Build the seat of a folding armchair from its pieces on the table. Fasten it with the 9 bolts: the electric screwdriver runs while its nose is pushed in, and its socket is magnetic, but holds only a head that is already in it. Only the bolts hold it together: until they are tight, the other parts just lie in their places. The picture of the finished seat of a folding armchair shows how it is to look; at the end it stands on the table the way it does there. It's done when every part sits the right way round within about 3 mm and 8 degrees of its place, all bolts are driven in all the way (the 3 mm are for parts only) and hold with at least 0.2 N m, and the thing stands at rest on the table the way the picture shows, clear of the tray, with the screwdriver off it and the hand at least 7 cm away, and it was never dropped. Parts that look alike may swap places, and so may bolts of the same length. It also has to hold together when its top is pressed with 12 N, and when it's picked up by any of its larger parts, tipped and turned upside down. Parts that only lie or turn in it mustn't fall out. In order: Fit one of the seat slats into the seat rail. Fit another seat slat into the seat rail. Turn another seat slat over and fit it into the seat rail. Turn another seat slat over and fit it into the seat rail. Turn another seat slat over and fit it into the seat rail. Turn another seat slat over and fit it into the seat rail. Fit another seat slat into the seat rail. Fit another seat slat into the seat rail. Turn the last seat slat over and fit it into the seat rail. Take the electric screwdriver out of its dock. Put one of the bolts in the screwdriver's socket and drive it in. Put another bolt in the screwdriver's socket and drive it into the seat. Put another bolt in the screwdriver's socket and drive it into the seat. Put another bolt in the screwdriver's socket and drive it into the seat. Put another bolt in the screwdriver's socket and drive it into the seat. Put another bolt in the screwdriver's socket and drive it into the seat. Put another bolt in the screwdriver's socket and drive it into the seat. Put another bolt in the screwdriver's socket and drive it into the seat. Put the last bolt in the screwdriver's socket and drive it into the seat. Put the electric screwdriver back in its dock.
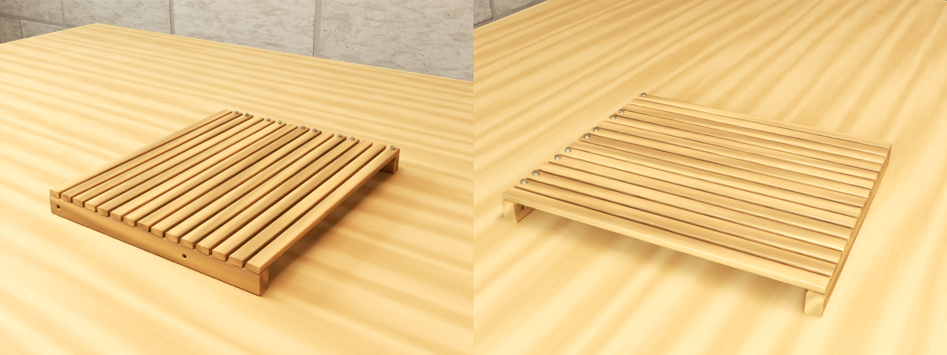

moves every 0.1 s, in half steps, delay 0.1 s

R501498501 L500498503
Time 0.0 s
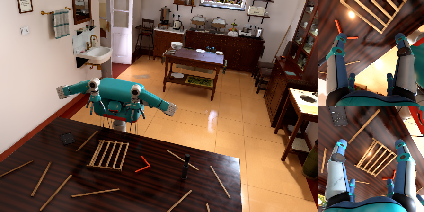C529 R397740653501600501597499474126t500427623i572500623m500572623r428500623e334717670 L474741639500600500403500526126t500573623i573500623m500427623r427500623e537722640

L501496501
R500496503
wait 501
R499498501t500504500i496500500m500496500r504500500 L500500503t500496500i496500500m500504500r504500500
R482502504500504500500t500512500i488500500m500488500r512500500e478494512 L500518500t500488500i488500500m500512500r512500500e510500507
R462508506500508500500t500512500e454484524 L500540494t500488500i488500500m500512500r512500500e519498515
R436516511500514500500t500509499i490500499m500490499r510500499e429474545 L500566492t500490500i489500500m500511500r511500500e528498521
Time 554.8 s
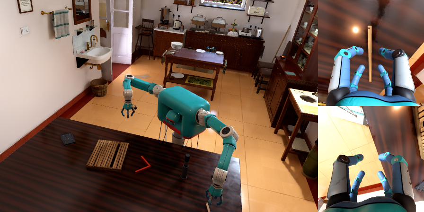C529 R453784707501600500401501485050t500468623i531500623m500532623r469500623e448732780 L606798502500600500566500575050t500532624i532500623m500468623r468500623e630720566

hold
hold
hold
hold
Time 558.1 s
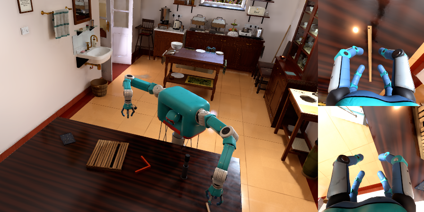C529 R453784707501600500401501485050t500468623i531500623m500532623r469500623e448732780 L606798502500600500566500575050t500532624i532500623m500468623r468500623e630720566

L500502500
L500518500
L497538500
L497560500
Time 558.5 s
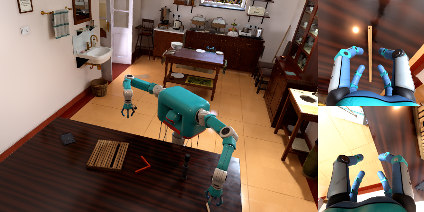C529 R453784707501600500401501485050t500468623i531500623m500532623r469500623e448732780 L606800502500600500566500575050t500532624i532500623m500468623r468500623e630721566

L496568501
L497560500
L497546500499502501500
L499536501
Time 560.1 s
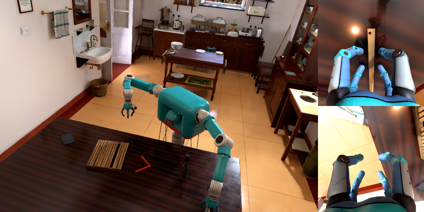C529 R453784707501600500401501485050t500468623i531500623m500532623r469500623e448732780 L605823502500600500567500575050t500532624i532500623m500468623r468500623e623732563

L501500501
L501502501t500495500i497500500m500503500r504500500
L500500500t500487500i488500500m500512500r513500500
Lt500486500i488500500m500512500
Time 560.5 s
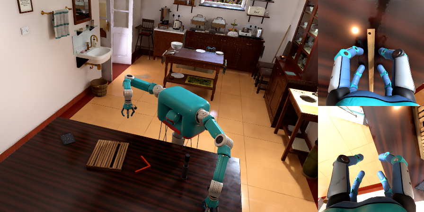C529 R453784707501600500401501485050t500468623i531500623m500532623r469500623e448732780 L605823503500600500567500575050t500531624i531500623m500469623r469500623e623733563

Lt500486499i487500500m500512500r513500499
Lt500493499i494500500m500506500r507500499
Lt500495500i494500500m500506500r506500500
Lt500497498i495500498m500505498r504500498
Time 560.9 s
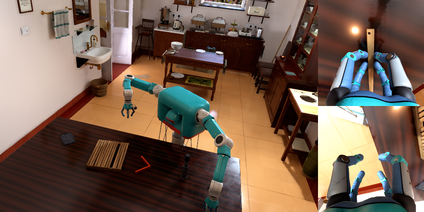C529 R453784707501600500401501485050t500468623i531500623m500532623r469500623e448732780 L605823502500600500567500575022t500516624i518500624m500481624r483500623e623733562

Lt500490495i486500493m500513493r512500493
Lt500485491i479500488m500519488r519500488
Lt500488494i483500491m500515492r515500492
L501500501i482500490m500516491r517500490
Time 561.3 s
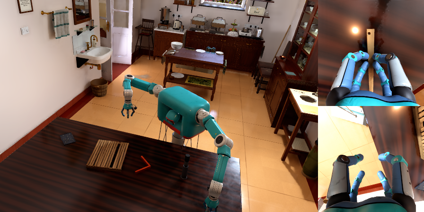C529 R453784707501600500401501485050t500468623i531500623m500532623r469500623e448732780 L605823502500600500567500575015t500513622i516500622m500484622r485500622e623733563

L501502501t500489494i481500489m500518490r518500490
Lm500519489r519500489
Lt500488493i479500487m500520488r520500488
hold
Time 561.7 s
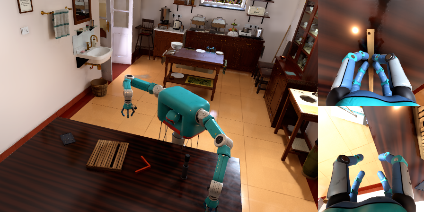C529 R453784707501600500401501485050t500468623i531500623m500532623r469500623e448732780 L605823502500600499567500575015t500512621i516500622m500484622r485500622e623733562

hold
hold
hold
hold
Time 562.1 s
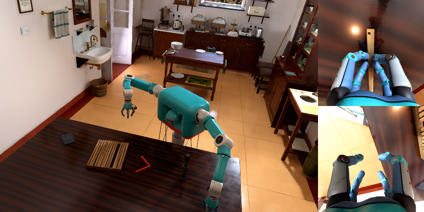C529 R453784707501600500401501485050t500468623i531500623m500532623r469500623e448732780 L605823502500600499567500575015t500512621i516500622m500484622r485500622e623733562

Le514518503
Re501500501
hold
R500494500
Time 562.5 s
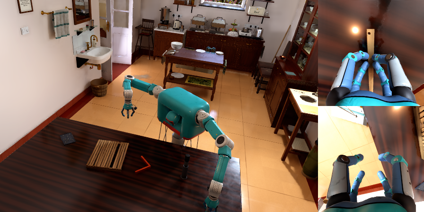C529 R453784708501600500401501485050t500468623i531500623m500532623r469500623e448732780 L605823502500600499567501575015t500512621i516500622m500484622r485500622e625735563

R501498501500502500500
hold
hold
hold
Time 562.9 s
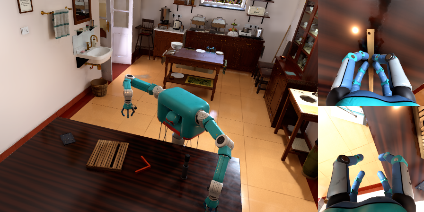C529 R453784708501600500401501485050t500468623i531500623m500532623r469500623e448731780 L605823502500600499567501575015t500512621i516500622m500484622r485500622e625735563

hold
hold
hold
hold
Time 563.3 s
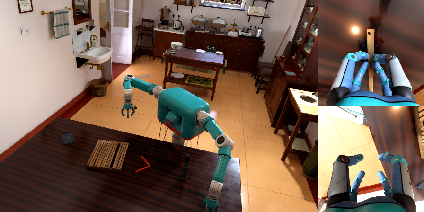C529 R453784708501600500401500485050t500468623i531500623m500532623r469500623e448731780 L605823502500600499567500575015t500512621i516500622m500484622r485500622e625735563

hold
hold
hold
hold
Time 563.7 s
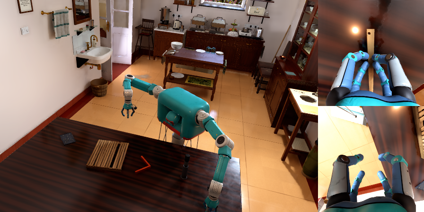C529 R453784708501600500401500485050t500468623i531500623m500532623r469500623e448731780 L605823502500600499567500575015t500512621i516500622m500484622r485500622e625735563

hold
hold
hold
hold
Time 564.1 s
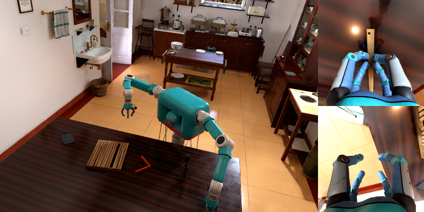C529 R453784708501600500401500485050t500468623i531500623m500532623r469500623e448731780 L605823502500600499567500575015t500512621i516500622m500484622r485500622e625735563

hold
hold
hold
hold
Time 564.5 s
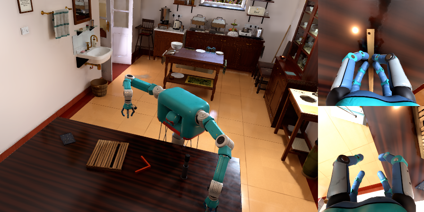C529 R453784708501600500401500485050t500468623i531500623m500532623r469500623e448731780 L605823502500600499567500575015t500512621i516500622m500484622r485500622e625735563

hold
hold
hold
hold
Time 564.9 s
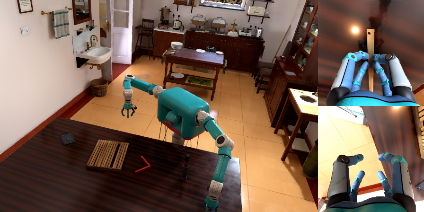C529 R453784708501600500401500485050t500468623i531500623m500532623r469500623e448731780 L605823502500600499567500575015t500512621i516500622m500484622r485500622e625735563

hold
hold
hold
hold
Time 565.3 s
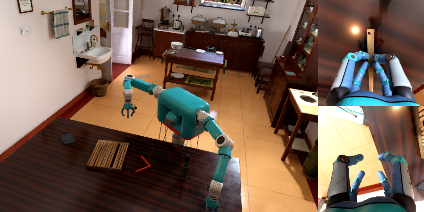C529 R453784708501600500401500485050t500468623i531500623m500532623r469500623e448731780 L605823502500600499567500575015t500512621i516500622m500484622r485500622e625735563

hold
hold
Rt500501500r502500500
R499496496499504499500t500505500i495500500m500495500r506500500 L501492501
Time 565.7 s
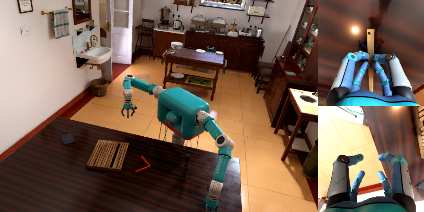C529 R453784708501600500401500485050t500468623i531500623m500532623r469500623e448731780 L605823502500600499567500575015t500512621i516500622m500484622r485500622e625735563

R497494491494510497500 L503476500
R496492484490518493500t500505500i495500500m500495500r505500500 L501460501501500501500
R494488479488526487500t500502499i498500499m500498499r503500499 L498450504
R492486471485532484500t500507497i491500497m500491497r510500496 L490452512503500503500
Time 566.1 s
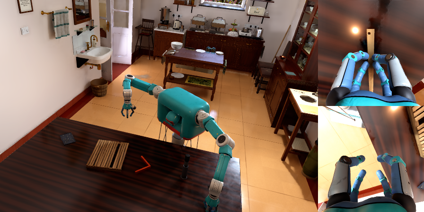C529 R453783706502600497400502491042t500473623i528500623m500528623r473500623e448732780 L605820502500600500567500574015t500512621i516500622m500484622r485500622e627732563

R491486467485536481500t500511496i484500494m500484494r517500493 L478456523507502504500
R490486466485538478500t500513495i482500493m500482493r519500492 L463456540511502509500
R488486464485538478500t500509497i488500495m500488495r511500495 L450454555515504513500
R490486463487538477500t500491504i511500505m500511505r486500506 L440456565518506516500
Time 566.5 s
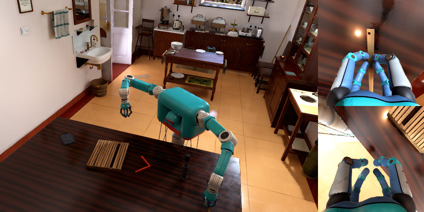C529 R451781698515597483403518518016t500484619i513500618m500513618r489500618e448733780 L600810508496600505567499574015t500512621i516500622m500485622r486500622e630727565

R490486463488538473500i515500507 L439456566519506518500
R490486463489538471500 L439456566519504518500
R491486464491536473500 L440458568518504516500
R491486464491536473500r498500500 L441460569518506516500
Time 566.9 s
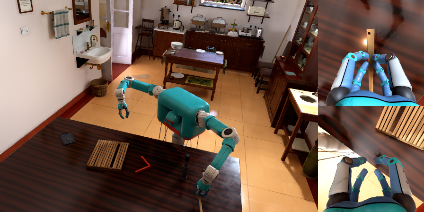C529 R448778689527591469418539542033t500476623i522500623m500522622r478500623e447735778 L587801522484597518570498571014t500512621i516500622m500485622r486500622e634722568

R490486463491534470500 L439460569519506518500e498480504
R490486463492532466500 L440460568519504518500e490472504
R488486464495532466500 L440458568519504518500e490472504
R488486464495532466500 L440458568519504518500e490476504
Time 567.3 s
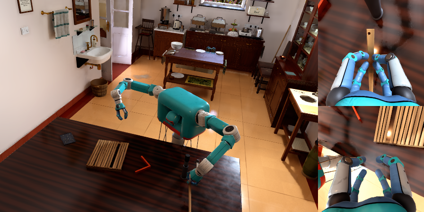C529 R446775681537581455442558558035t500475623i524500623m500524623r476500623e445739775 L573793537473591532573498568014t500512621i516500622m500485622r486500622e634718569

R490484463497530465500 L440456568518504519500
R490486463498528463500 L439458569518506519500e489482503
R490484463498528463500 L439458566518504519500
R490486463498528460500 L439458566516504517500
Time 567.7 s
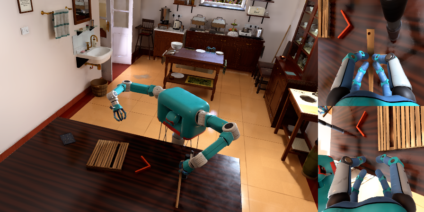C529 R444773672546569445474570566036t500475623i524500623m500524623r476500623e444743770 L559784552463581545576499565014t500512621i516500622m500485622r486500622e632714570

R491486462498526460500 L440460568516504517500
R491486462500522459500 L437460568518504519500e480490497
R490484463501520458500 L437458568518504519500
R490486463501520458500 L437456568516504520500
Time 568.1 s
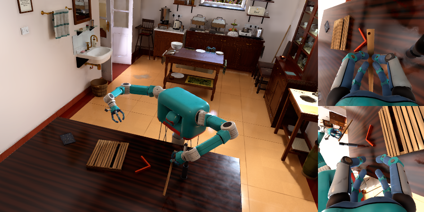C529 R442770664554553435509573568036t500475623i524500623m500524623r476500623e442747765 L545776567454569556578500563014t500512621i516500622m500485622r486500622e629712569

R490484463501518458500 L439458569516502520500
R490484463503516456500 L439458569518502519500
R491486464504514455500 L437458570518504519500
R491488464504512455500 L440460570516502520500
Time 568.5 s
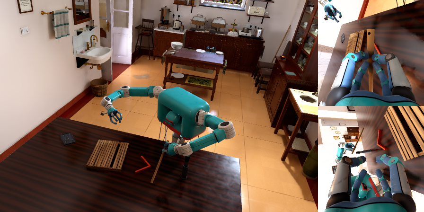C529 R439767655559536428541563566036t500475623i524500623m500524623r476500623e442752758 L531767582447554565579504561014t500512621i515500622m500485622r486500622e624711568

R491488464504512455500 L441460569516502520500
R494486464504510455500 L443458571516502520500
R495488463505508456500 L440458570516502520500
R500488462504504460500e501512460 L441458569515502519500m500520488
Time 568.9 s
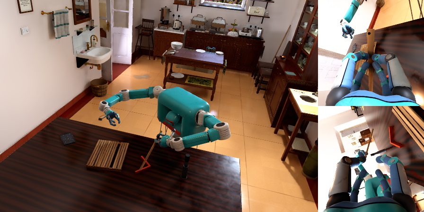C529 R437764647563517424565542563036t500475623i524500623m500524623r476500623e442757750 L517758597442538572579508560014t500512621i515500622m500485622r486500622e616712566

R505490459504502466500 L441456569515502519500e451510494
R514490457502502473500 L441454569516500520500
R523490454502502482500 L440456570516500520500
R533492450500502489500 L441460569516500520500
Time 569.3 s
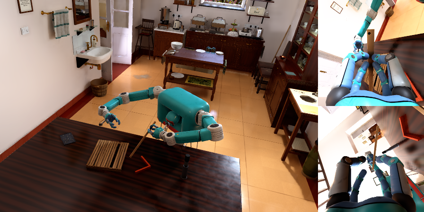C529 R438763638564503423575521563036t500475623i524500623m500524623r476500623e443760741 L504749612438520576579512560014t500512621i515500622m500485622r486500622e605715564

R540494449500500494500 L442462566515500519500
R541496453 L450468555512500516500
R535496459e505498473 L463476540511500512500
R529498467 L481484524507500507500
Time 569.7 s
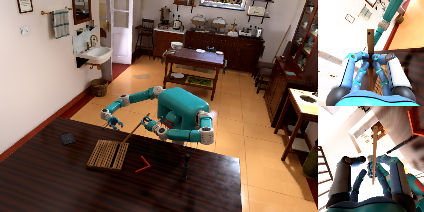C529 R445761628564500423576516563036t500475623i524500623m500524623r476500623e444762733 L492741625437505578577516561014t500512621i515500622m500485622r486500622e592723564

R522496477
R513498488
hold
L501498501
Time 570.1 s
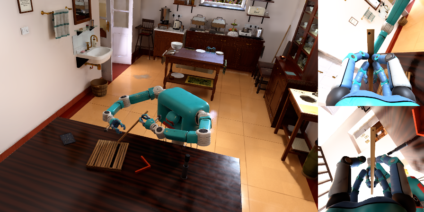C529 R450762621564500423576516563036t500475623i524500623m500524623r476500623e445762729 L488739629437499578577517562014t500512621i515500622m500485622r486500622e589725564

hold
hold
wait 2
R503496500 L503496500 B500500502
R506496495 L507496496500498500500 B500500511
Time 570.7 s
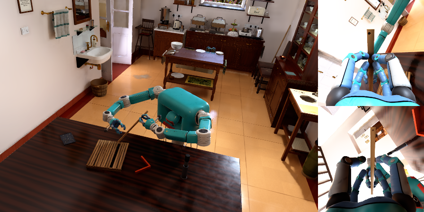C529 R450762621564500423576517563036t500475623i524500623m500524623r476500623e445762729 L488739629437499578577517562014t500512621i515500622m500485622r486500622e589725564

R516496479500496500500 L515498486500494500500 B501500526
R532496461500490500500 L528498474499490501500 B502501542
R541498450500488500500 L538498467500488500500 B502502554
R540500452500488500500 L539498469500488500500 B502504562
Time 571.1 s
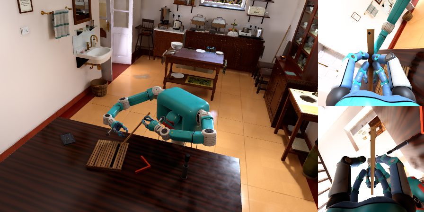C529 R459761609571500430569517570036t500475623i524500623m500524623r476500623e444761715 L495739621429500570569517570014t500512621i515500622m500485622r486500622e602725565

R536496463500490500500 L533496477500492500500 B502506566
R529494475 L526496484500494500500 B502509565
R516498488 L516498491500498500500 B503512560
R504498499500502500500 L504498499500502500500 B502514551
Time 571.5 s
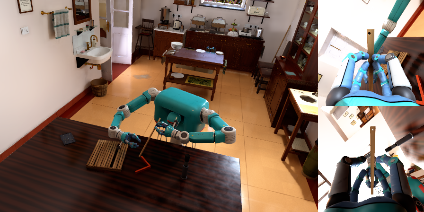C529 R486762582588500452547516587036t500475623i524500623m500524623r476500623e448760680 L519739603412500548547517586014t500512621i515500622m500485622r486500622e636725577

R484498509500506500500e480498519 L490498504500506500500 B500517535
R467496523500510500500 L476494512500510500500 B498518525
R467494526500510500500 L474494513499510501500 B497520514
R467496526500510500500 L474496513499510501500
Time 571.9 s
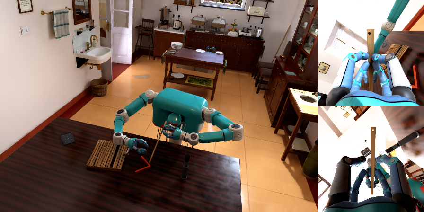C529 R497762573592500460540516590036t500475623i524500623m500524623r476500623e446760667 L527739597409499540540516590014t500512621i515500622m500485622r486500622e647725584

R473496520500508500500 L477498511500508500500
R481496515 L483496508
R491498508499502501500 L493498504500502500500
R496498504 L499498501
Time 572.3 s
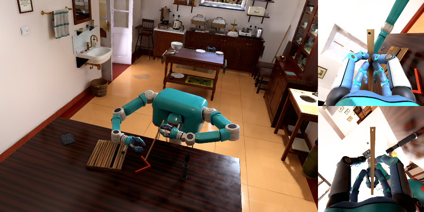C529 R491762576590500455544516588036t500475623i524500623m500524623r476500623e440761672 L523739598411499545544517588014t500512621i515500622m500485622r486500622e641725583

L500496503
R498496504 L498496504
hold
R500496503500502500500 L499498501500502500500
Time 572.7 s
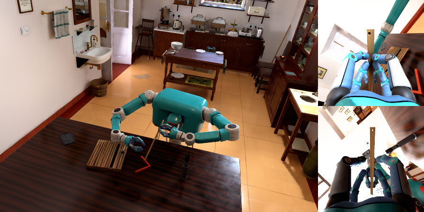C529 R491762576589500455544517588036t500475623i524500623m500524623r476500623e439761673 L523739599411499545544517588014t500512621i515500622m500485622r486500622e641725583

R500498503
R501498501500498500500 L503496503500498500500 B500500500
hold
L499500499500500500500
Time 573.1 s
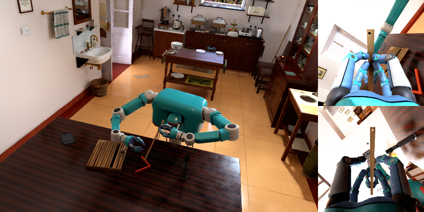C529 R490762576589500455544517588036t500475623i524500623m500524623r476500623e439762672 L522739598411499545545517588014t500512621i515500622m500485622r486500622e640725582

L503496506
hold
hold
hold
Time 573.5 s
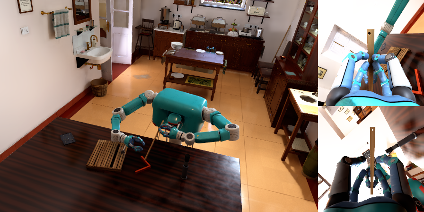C529 R491761576590500455544517588036t500475623i524500623m500524623r476500623e439761673 L522739599411499545544517588014t500512621i515500622m500485622r486500622e641725583

hold
hold
hold
hold
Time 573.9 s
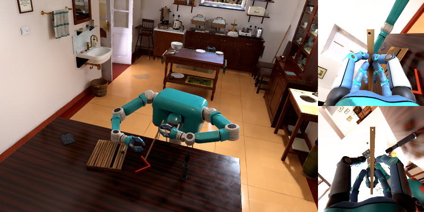C529 R491762576590500456544517588036t500475623i524500623m500524623r476500623e440761673 L523739599411499545544517588014t500512621i515500622m500485622r486500622e641725583

hold
hold
hold
hold
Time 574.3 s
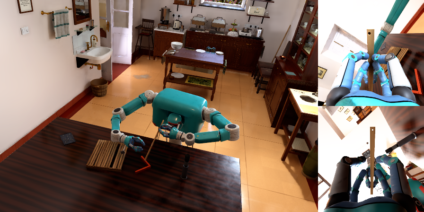C529 R491762576590500456544517588036t500475623i524500623m500524623r476500623e440761673 L523739598411499545544517588014t500512621i515500622m500485622r486500622e641725583

hold
hold
hold
hold
